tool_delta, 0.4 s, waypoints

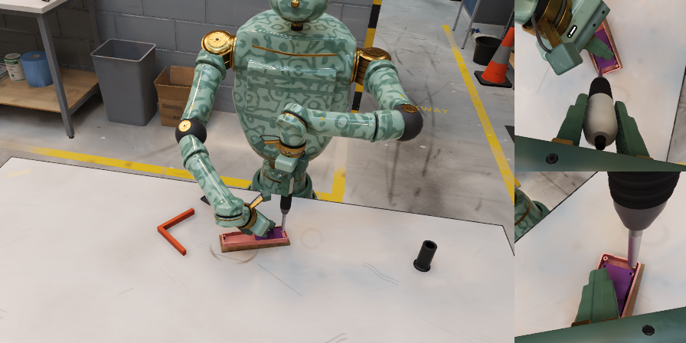R 82 923 948, 57 66 48, 65 -1 -76, 0. L 118 765 930, 1 100 -1, 41 0 91, 30. Base. Camera 1739, 3 61 79, 100 -5 0

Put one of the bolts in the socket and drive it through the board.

R501500499500500500501 L500500512500500502470 B500501500
